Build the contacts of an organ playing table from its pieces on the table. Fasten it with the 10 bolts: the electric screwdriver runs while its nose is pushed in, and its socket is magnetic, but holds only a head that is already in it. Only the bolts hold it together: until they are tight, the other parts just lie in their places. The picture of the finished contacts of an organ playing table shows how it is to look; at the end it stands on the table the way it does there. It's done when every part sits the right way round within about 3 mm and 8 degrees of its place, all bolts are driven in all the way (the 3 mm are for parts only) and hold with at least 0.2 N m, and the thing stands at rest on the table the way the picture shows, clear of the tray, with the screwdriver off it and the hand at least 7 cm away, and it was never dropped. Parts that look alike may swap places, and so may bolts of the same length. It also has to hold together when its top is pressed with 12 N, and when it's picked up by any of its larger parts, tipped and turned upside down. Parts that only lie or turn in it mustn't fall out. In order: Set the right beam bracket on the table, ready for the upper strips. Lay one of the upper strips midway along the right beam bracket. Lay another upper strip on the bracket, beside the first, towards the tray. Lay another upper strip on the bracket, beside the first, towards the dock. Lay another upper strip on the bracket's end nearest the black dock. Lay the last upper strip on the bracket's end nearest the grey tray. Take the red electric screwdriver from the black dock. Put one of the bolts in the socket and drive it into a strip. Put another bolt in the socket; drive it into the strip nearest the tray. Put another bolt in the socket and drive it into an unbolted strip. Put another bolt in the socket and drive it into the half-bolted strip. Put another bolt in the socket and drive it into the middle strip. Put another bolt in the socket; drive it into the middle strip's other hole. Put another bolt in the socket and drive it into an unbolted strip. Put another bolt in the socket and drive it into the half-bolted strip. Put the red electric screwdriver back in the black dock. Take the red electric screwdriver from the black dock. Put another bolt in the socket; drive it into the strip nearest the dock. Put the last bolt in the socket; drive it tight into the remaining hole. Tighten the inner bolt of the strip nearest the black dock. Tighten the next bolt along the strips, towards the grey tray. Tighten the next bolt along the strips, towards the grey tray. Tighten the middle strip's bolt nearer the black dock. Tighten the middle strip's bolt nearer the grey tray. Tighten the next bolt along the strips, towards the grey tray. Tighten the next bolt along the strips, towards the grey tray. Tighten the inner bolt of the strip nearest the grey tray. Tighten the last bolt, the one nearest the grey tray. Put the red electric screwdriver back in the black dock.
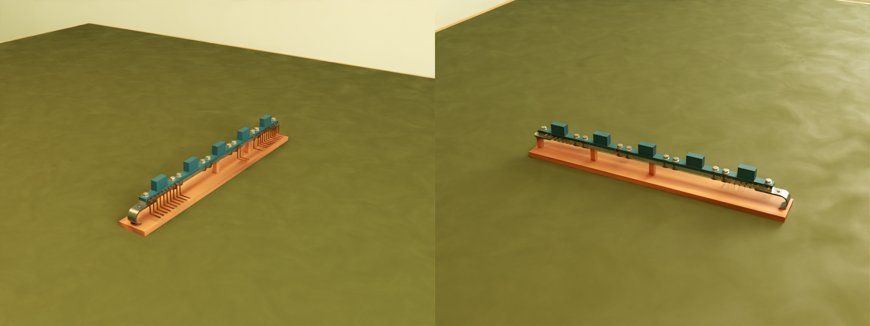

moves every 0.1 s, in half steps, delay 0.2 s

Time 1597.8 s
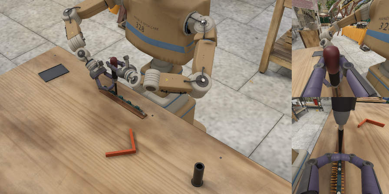C542 R451779576561556444432500426000t500494630i500505630e398728671 L462736580451511586587498549013t500492650i500463657e555729523

L501500506500468500500t508450459i492562483
L499500504502468500500t508451459i492562483
L500500502502486500500t508449457i492562483
L504500499500512500500t508449457i492562483
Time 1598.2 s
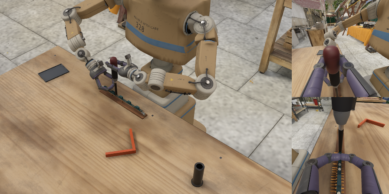C542 R451779576561555444432500426000t500494630i500505630e398728671 L461736580440511579579498561013t500492650i500463657e562733524

L505502497500530500500t508451460i492562483
L503502497500538498500t508452461i492562483
L505500497500538498500t508450458i492562483
L505500497500536498500t508452461i492562483
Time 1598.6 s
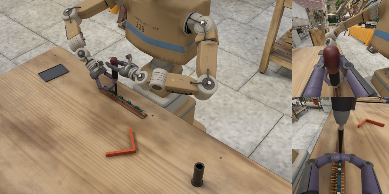C542 R451779575561556444432500426000t500494630i500505630e398728671 L462736580442511581581498558013t500492650i500463657e560732524

L506500499500532500500t508450459i492562483
L504500499500528500500t508451459i492562483
L502500502500510498500t508449457i492562483
L501500504500486498500t508449457i492562483
